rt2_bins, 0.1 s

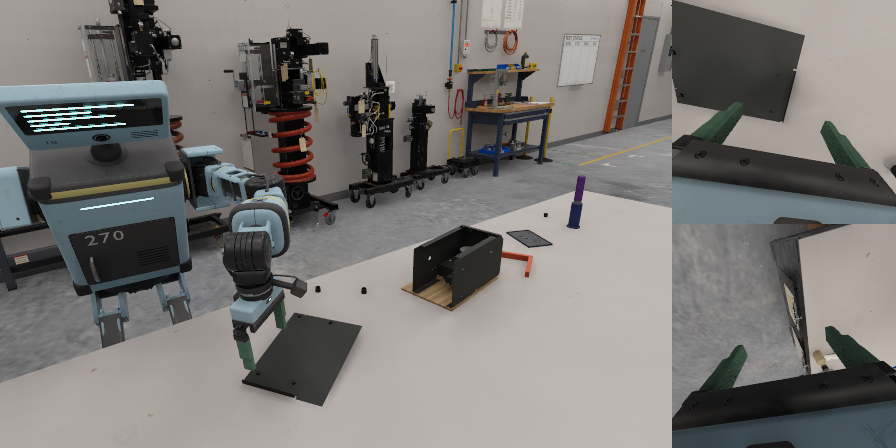R 427 -434 254, 26 17 -95, -11 98 14, 110. L 664 215 125, -7 8 -99, 63 -77 -10, 110. Base. Camera 1345 35 624, -84 42 -35, 46 88 -4

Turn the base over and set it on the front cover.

0 140 130 123 133 115 133 0 128 128 128 128 128 128 0 128 128 128
